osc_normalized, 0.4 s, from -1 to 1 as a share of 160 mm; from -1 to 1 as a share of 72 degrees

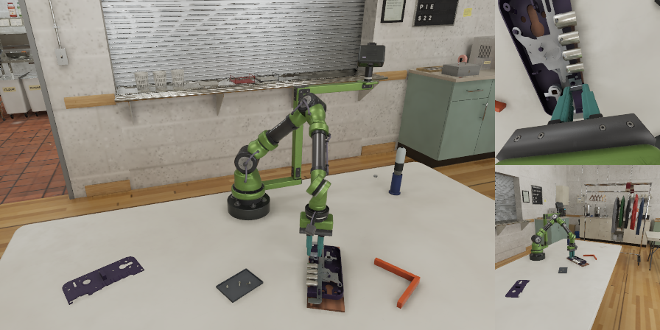R 375 96 46, 0 0 -100, -46 -89 0, 21. Camera 1160 -344 725, -88 26 -40, 29 96 -2

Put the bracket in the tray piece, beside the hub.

[0.000, 0.002, -0.036, 0.000, 0.000, -0.014, 1.00]
